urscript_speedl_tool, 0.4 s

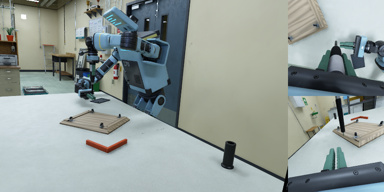R -347 346 1483, 70 19 -69, -70 0 -71, 7. L -344 163 1438, 1 100 0, -55 1 84, 31. Base. Camera 419, 1 20 98, 100 -6 0

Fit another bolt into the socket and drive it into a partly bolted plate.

speedl(in_tool([-0.047, -0.122, -0.108, 0.25, -1.43, -0.14]), a=5) # right
rq_move(235) # right
speedl(in_tool([0.132, -0.163, 0.021, 0.00, 0.00, 0.00]), a=5) # left
rq_move(254) # left
set_base([0.000, 0.000, 0.000])
